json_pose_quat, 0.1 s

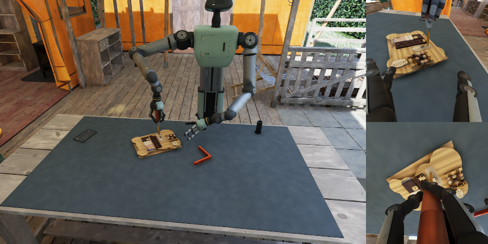R 421 -390 149, 15 -4 -99, -7 100 -5, 27, tips 0 -14 143, 23 -4 145, 0 31 146, -23 0 145. L 420 -177 88, 0 -91 -42, -100 0 0, 126, tips 0 76 145, 23 -102 130, 0 -74 147, -23 -102 129. Base. Camera 1815 -81 987, -85 -8 -52, -9 100 0
{"right": {"position": [0.421, -0.390, 0.149], "rotation": [0.073, -0.038, 0.996, -0.022], "gripper": 0.027, "thumb": [0.000, -0.014, 0.143], "index": [0.023, -0.004, 0.145], "middle": [0.000, 0.031, 0.146], "ring": [-0.023, 0.000, 0.145]}, "left": {"position": [0.420, -0.177, 0.088], "rotation": [0.381, 0.596, -0.595, 0.381], "gripper": 0.126, "thumb": [0.000, 0.076, 0.145], "index": [0.023, -0.102, 0.130], "middle": [0.000, -0.074, 0.147], "ring": [-0.023, -0.102, 0.129]}, "base": [0.000, 0.000, 0.000]}

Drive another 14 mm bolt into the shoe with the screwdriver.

{"right": {"position": [0.420, -0.390, 0.144], "gripper": 0.013, "thumb": [0.000, 0.006, 0.133], "index": [0.023, -0.006, 0.144], "middle": [0.000, -0.002, 0.134], "ring": [-0.023, -0.003, 0.144]}, "left": {"index": [0.023, -0.103, 0.128]}}
